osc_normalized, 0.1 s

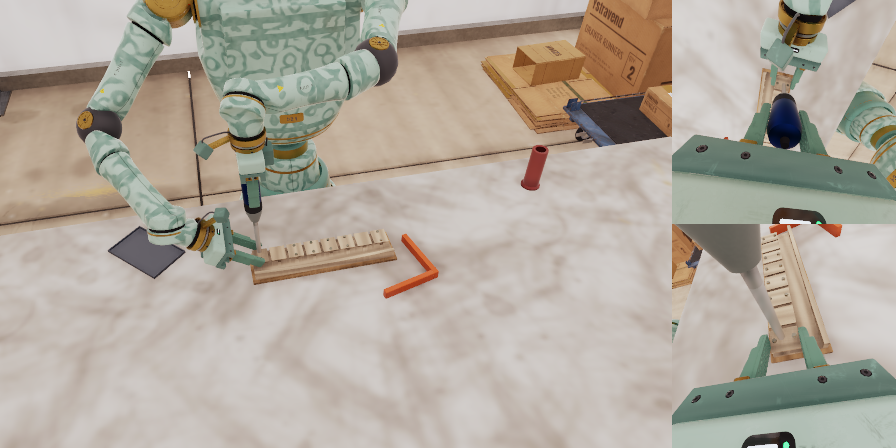R 473 -138 792, -1 81 -59, 100 1 0, 40. L 472 -131 961, -1 -2 -100, -100 -1 1, 37. Base. Camera 1365 -165 1711, -71 16 -69, 22 98 0

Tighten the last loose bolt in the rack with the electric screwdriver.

[0.000, 0.000, 0.000, 0.000, 0.000, 0.000, 0.45, 0.030, 0.001, -0.002, 0.000, 0.000, 0.000, 0.51, 0.000, 0.000, 0.000]
